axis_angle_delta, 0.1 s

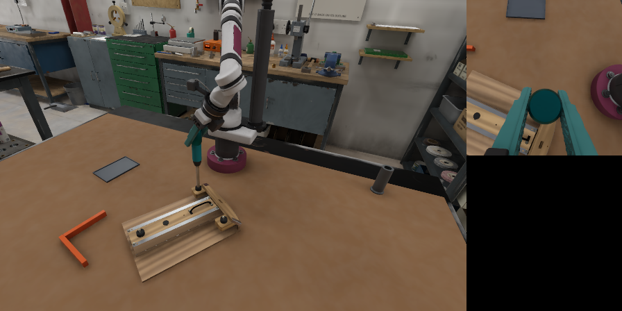R 252 -2 240, -14 -53 -84, -97 25 0, 34. Camera 785 337 599, -78 -30 -55, -39 92 4

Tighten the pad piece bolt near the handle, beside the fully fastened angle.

position: 0.0 -0.1 -0.2; rotation: 0.88 0.48 -0.02 0.1; gripper: 2.5
